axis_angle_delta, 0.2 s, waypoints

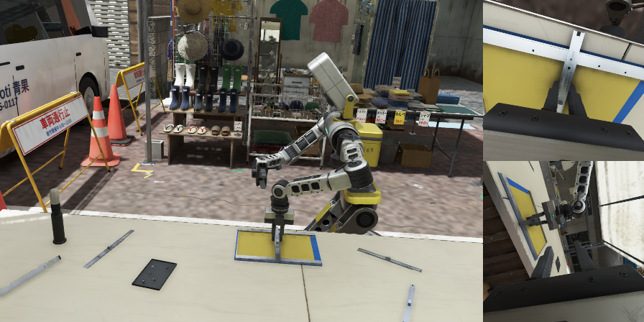R 387 211 911, -12 99 0, 1 0 100, 40. L 317 442 775, 0 0 -100, -100 -3 0, 18. Base. Camera 381 1866 1608, 6 -94 -34, -100 -8 5

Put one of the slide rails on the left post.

right rotation: 0.81 -0.12 -0.58 0.1
left position: 0.0 -0.2 0.2; gripper: 0.0
